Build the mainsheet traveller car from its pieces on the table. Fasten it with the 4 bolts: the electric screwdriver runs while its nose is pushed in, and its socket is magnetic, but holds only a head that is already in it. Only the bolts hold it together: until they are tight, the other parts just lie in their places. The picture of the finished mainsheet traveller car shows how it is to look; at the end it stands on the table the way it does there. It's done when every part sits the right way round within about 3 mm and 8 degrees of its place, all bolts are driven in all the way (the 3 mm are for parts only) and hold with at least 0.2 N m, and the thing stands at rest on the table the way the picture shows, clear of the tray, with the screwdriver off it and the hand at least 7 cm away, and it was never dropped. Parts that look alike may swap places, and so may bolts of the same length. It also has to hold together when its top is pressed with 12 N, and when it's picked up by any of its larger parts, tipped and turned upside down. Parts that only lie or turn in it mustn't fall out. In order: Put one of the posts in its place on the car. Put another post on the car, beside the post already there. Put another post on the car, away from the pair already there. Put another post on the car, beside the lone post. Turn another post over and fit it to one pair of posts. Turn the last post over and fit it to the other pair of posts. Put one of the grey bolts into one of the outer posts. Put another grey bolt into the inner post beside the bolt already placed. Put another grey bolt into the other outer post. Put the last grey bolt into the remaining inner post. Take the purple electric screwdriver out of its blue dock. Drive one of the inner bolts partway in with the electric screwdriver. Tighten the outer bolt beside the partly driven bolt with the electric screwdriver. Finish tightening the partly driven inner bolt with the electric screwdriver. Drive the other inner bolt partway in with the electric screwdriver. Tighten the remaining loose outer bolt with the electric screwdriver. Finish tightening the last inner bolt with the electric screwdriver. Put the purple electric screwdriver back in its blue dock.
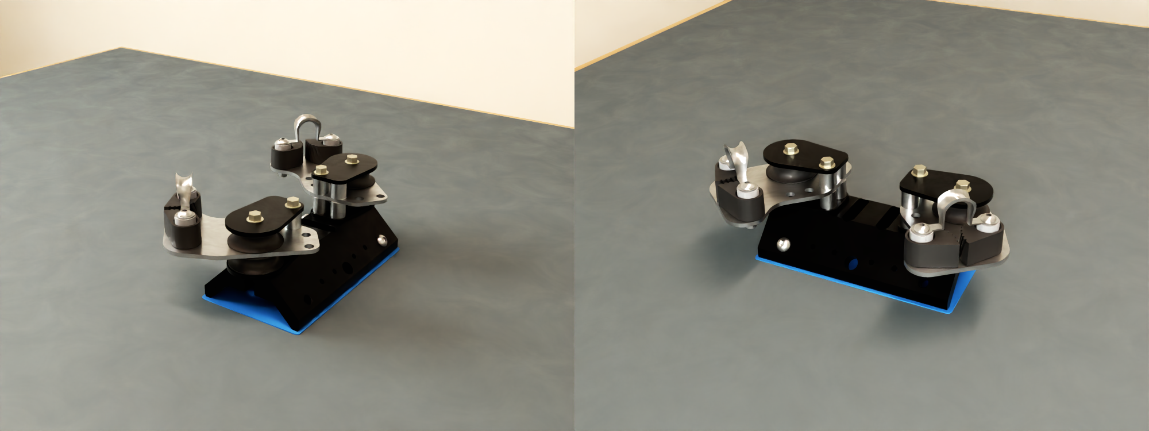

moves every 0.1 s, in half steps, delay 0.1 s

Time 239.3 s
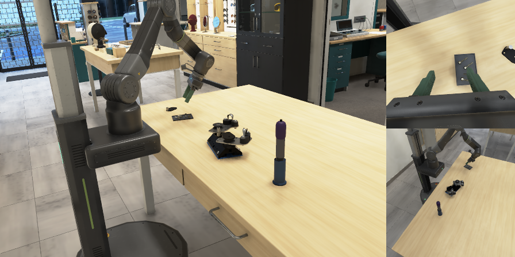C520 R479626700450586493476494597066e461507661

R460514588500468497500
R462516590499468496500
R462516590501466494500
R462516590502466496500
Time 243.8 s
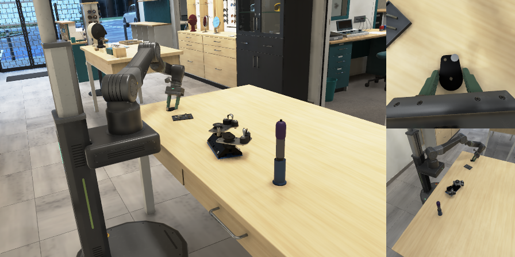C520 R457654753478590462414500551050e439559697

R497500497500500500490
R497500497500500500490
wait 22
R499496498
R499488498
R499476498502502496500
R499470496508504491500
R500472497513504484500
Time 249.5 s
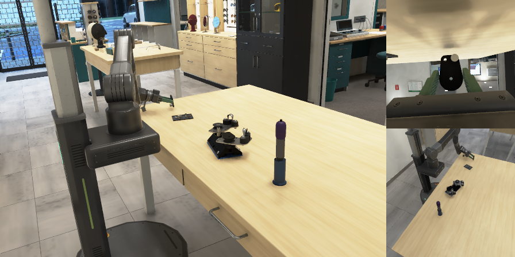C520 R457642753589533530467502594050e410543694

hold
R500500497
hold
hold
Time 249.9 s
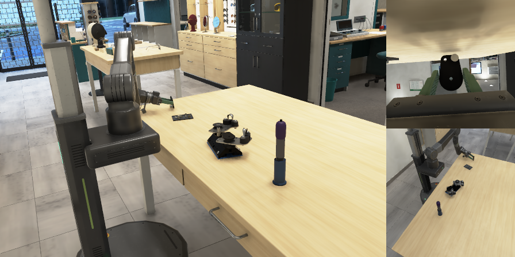C520 R458644753589533530467502594050e410543694

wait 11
R502500499
R502502499
R501506502
R500504500
R502502499
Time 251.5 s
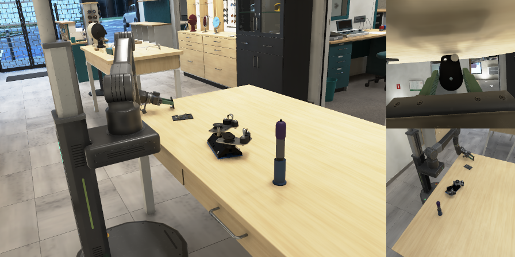C520 R458645753589533530467502594050e410544694

R500502497
hold
R499500498
R499500498500498500500
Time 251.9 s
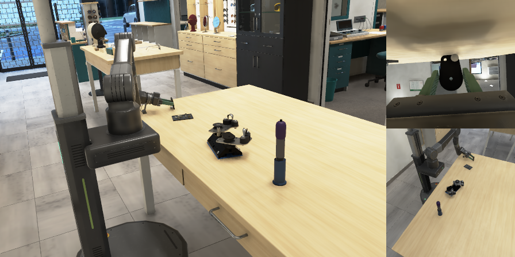C520 R458645753589533530467502595050e410545694

hold
hold
hold
R500500497501500502520
hold
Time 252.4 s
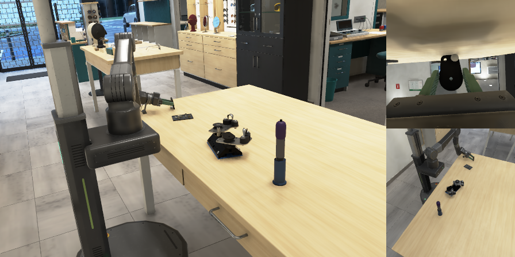C520 R458645753589533531467501594050e411545694

hold
hold
hold
hold
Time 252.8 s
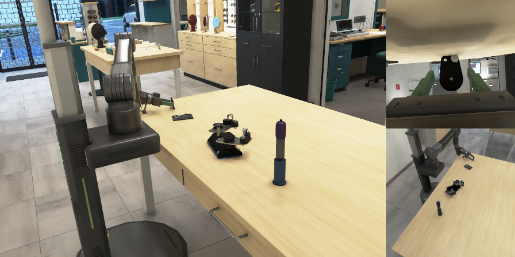C520 R458646753589533531467501594070e411545694

hold
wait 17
R500498500498500504500
R500500500496500508500
R499500498496500514500
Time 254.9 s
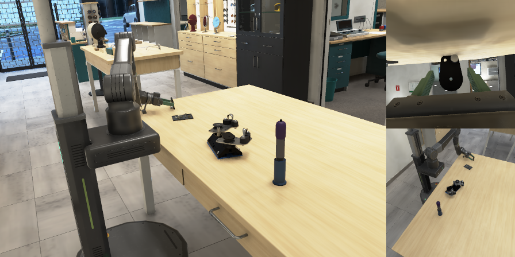C520 R458646753588536531467501594070e411544694

R500500497493500521500
R500500497491500527500
R500500497489502532500
R502500499489500534500
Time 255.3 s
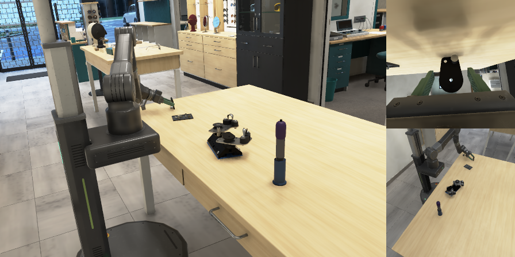C520 R458646753579554527467501594070e413536691

R502500499489500534500
R502500499488500536500
R499500498488500536500
R500500497489502537500
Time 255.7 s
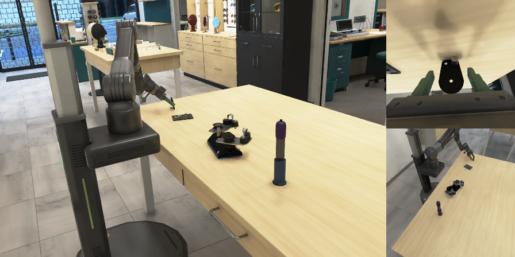C520 R458647753564573522466501594070e416530688

R503498497489502537500
R503500497489500534500
R502502499489500534500
R500502497488502536500
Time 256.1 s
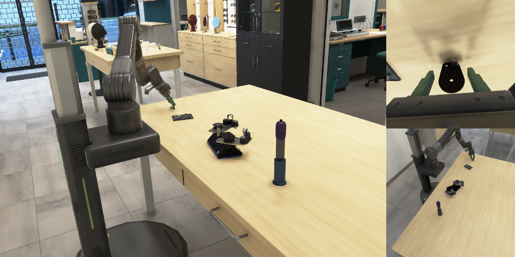C520 R459647753542590514467500594070e420526686

R500500497488500536500
R500500497488500536500
R500500497488500536500
R499502498488500536500
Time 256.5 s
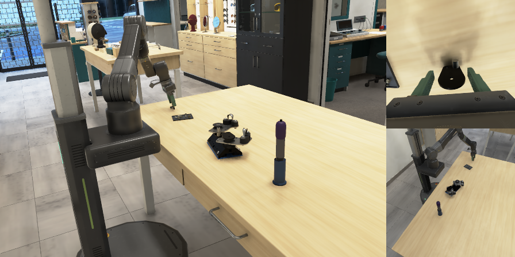C520 R459648753513599504467500595070e429527686

R499500498488500536500
R500500500489500537500
R502500499489502537500
R502502496488502536500
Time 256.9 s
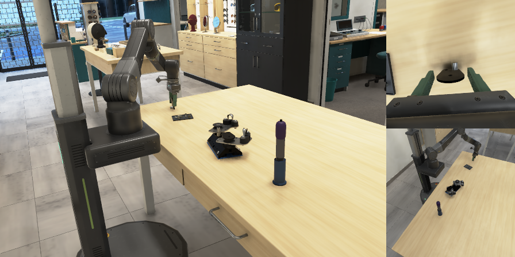C520 R459648753486599495468500595070e438533688

R502500496488500536500
R502500499488500536500
R502500499489500534500
R499500498491500527500
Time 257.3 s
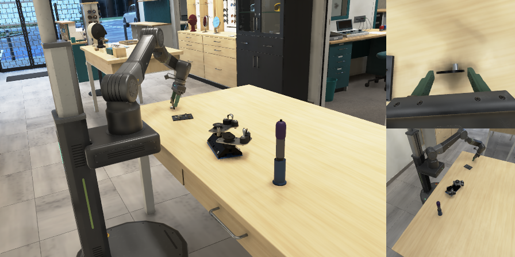C520 R460649753463592487468501595070e445541690

R499498498493500523500
R499498498495502517500
R500500497496502511500
hold
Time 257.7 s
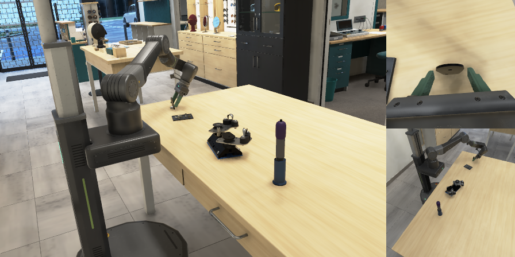C520 R460649753449584482468500595070e452552692

hold
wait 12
R499498498500500500460
R499498498500500500460
R499498498500500500460
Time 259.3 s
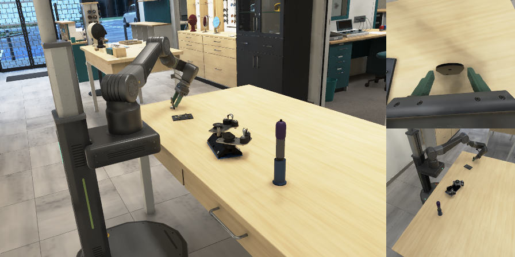C520 R460649753448584482468501595068e452552692

R499498498500500500460
R500498497501500502490
R500498497501500502490
R500498497500500500490
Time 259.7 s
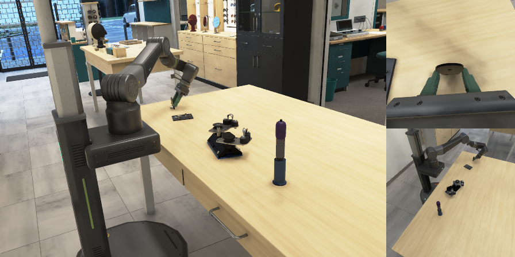C520 R460649753447583482468500595046e452553692

hold
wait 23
R497496497
R497488497
R499476496
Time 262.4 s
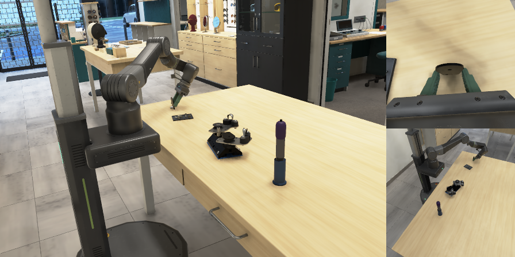C520 R460649753448583482468501595046e452552692

R501460492499504496500
R505448481495508491500
R514444463492514483500
R522446447488520479500
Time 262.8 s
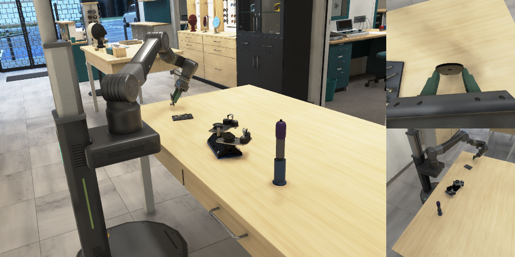C520 R460641752450585483471503596046e451544690

R529452431487522477500
R533462420486522476500
R536468414486522476500
R536472410486522476500
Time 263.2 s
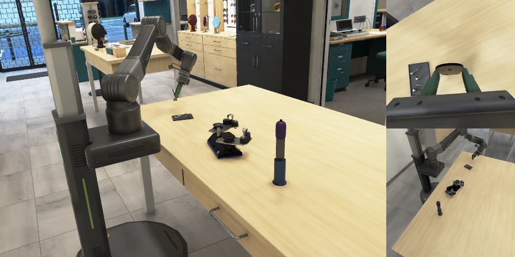C520 R467631735464591481492517598046e450522679

R535474406484522477500
R535476403484524477500
R539478402486524476500
R542478402486522476500
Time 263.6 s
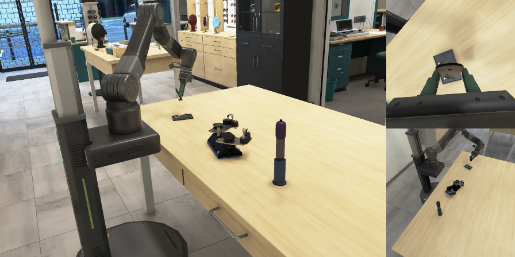C520 R476626715477594477513527595046e449508668

R541480403486522476500
R539482402486522476500
R539484402487522477500
R539488402487522477500
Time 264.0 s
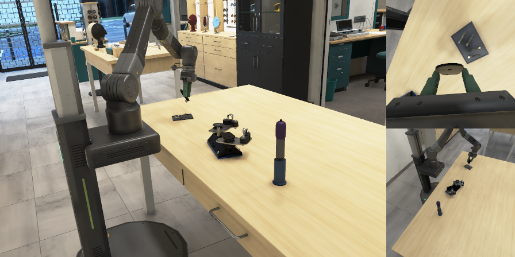C520 R485622694489595470535532588046e450500658

R538490400484522477500
R540492399484522477500
R541492401486522476500
R541492401486522476500
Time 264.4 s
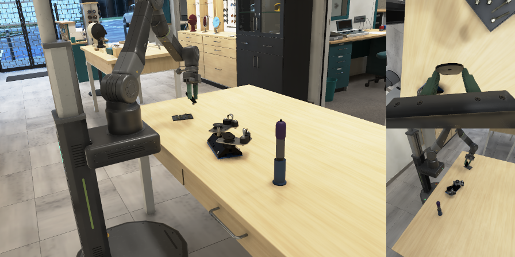C520 R494620672500592461555533577046e453495651

R544494401486524476500
R545496400486524476500
R544500401486522476500
R539502402486522476500
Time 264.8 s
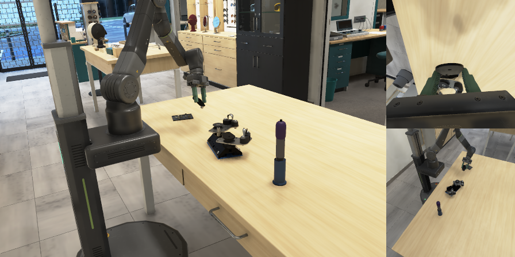C520 R502619653507588453571529564046e456493646

R539504405486524476500
R539506408486524476500
R537508412486522476500
R534510414484522474500
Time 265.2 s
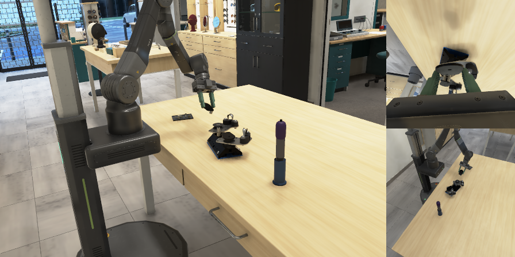C520 R512620630514580441587519546046e466495641

R531514417484524474500
R530518425486524476500
R524520440488520479500
R516522456489516483500
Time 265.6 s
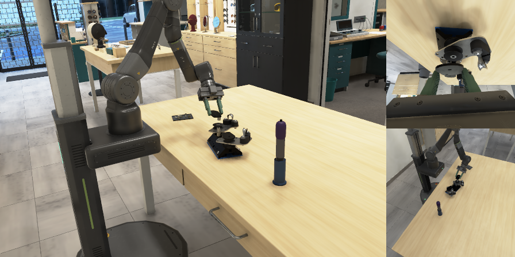C520 R519624613516570430596506528046e476500639

R507524474493512488500
R503524488495506491500
R501522494
R499520496500502500500
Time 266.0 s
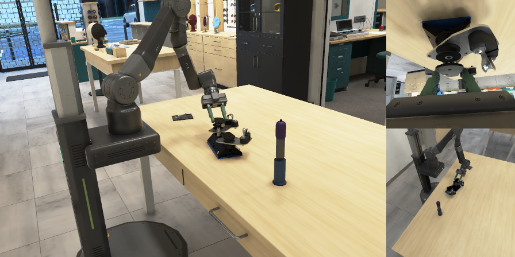C520 R521629608517565426598499521046e482506641

hold
R500502500500500500500
hold
hold
